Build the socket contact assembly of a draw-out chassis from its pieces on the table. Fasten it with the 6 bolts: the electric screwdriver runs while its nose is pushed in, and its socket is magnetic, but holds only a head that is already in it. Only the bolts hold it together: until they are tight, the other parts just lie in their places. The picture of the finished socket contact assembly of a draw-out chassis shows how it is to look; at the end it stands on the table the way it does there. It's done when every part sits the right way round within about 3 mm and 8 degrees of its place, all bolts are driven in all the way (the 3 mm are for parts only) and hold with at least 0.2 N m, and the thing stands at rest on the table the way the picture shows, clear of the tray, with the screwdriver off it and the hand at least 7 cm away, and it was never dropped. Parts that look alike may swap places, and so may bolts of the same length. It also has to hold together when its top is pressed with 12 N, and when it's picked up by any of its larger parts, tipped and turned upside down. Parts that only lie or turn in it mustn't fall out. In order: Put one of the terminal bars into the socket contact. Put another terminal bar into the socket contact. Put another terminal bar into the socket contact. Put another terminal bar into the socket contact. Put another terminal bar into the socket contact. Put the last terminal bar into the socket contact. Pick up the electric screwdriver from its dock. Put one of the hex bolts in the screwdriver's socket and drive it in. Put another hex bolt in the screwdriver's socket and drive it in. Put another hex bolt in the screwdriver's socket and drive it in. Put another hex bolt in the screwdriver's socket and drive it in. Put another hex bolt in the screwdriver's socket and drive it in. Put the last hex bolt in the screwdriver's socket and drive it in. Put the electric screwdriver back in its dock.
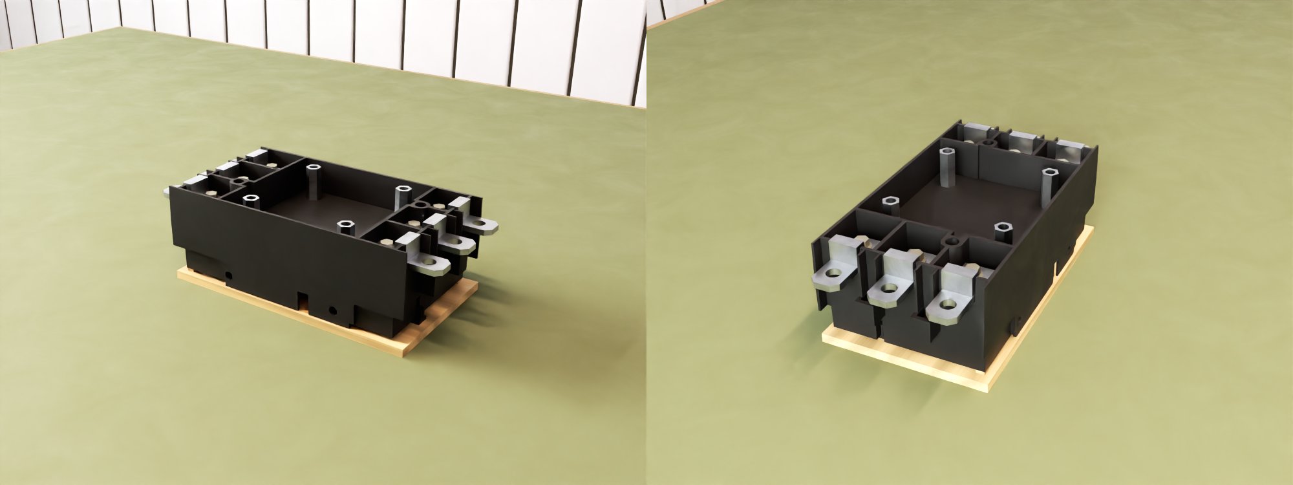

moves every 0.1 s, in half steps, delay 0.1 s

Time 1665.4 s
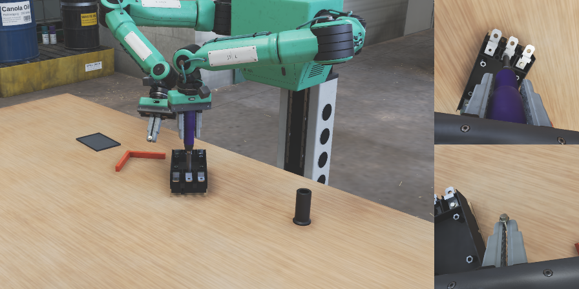C521 R453648631486575436402500522004e413567736 L483635607499600500405499470034e571562581

hold
hold
L504512499
hold
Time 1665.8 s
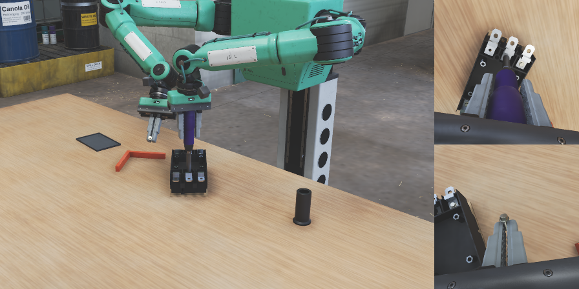C521 R453648631486575436402500522004e413568736 L482635607499600500405499470034e570562581

hold
L503512500
hold
L503512500
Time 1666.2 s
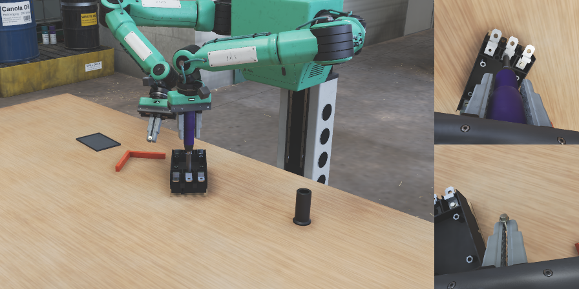C521 R453648631486575436402500522004e413568736 L482635607499600500405499470034e570562581

L504512502
hold
L503512500
hold
